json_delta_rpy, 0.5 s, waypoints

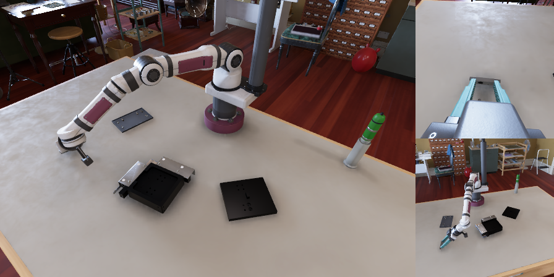R 500 -346 26, -10 -70 -70, -99 14 0, 39. Camera 693 424 652, -59 -43 -68, -60 80 1

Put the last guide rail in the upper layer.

{"arm": {"position": {"x": -5.5, "y": 34.0, "z": 53.3}, "rotation": {"roll": 3.7, "pitch": 12.7, "yaw": 12.6}, "grip": 0.01}}
